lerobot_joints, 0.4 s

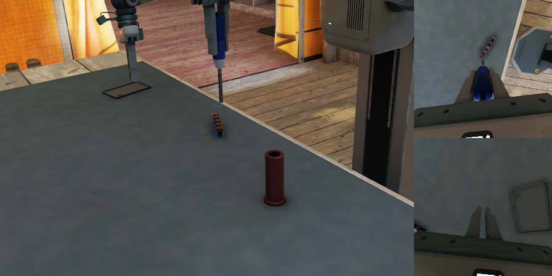R joints 89 51 -89 79 -81 78 39, 709 -360 82, 10 24 -97, -20 -95 -25, 11. L joints 104 20 -85 87 -77 100 -3, 626 55 249, 0 -1 -100, -95 -31 0, 33. Torso joints 584. Base. Camera 1254 1118 573, -43 -80 -42, -86 50 -6
{"right_j1.pos": 89.4, "right_j2.pos": 50.7, "right_j3.pos": -89.5, "right_j4.pos": 78.8, "right_j5.pos": -80.9, "right_j6.pos": 78.3, "right_j7.pos": 39.5, "right_grip.pos": 9, "left_j1.pos": 104.2, "left_j2.pos": 19.8, "left_j3.pos": -85.1, "left_j4.pos": 86.7, "left_j5.pos": -77.2, "left_j6.pos": 99.9, "left_j7.pos": -3.3, "left_grip.pos": 26, "t1.pos": 584.1, "forward.pos": 0.0, "left.pos": 0.0, "turn_left.pos": 0.0}

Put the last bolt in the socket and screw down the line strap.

{"right_j1.pos": 90.1, "right_j2.pos": 43.6, "right_j3.pos": -94.2, "right_j4.pos": 58.7, "right_j5.pos": -85.9, "right_j6.pos": 85.0, "right_j7.pos": 48.9, "right_grip.pos": 9, "left_j1.pos": 104.3, "left_j2.pos": 19.8, "left_j3.pos": -85.0, "left_j4.pos": 86.7, "left_j5.pos": -77.1, "left_j6.pos": 99.9, "left_j7.pos": -3.3, "left_grip.pos": 18, "t1.pos": 584.2, "forward.pos": 0.0, "left.pos": -0.1, "turn_left.pos": 0.0}
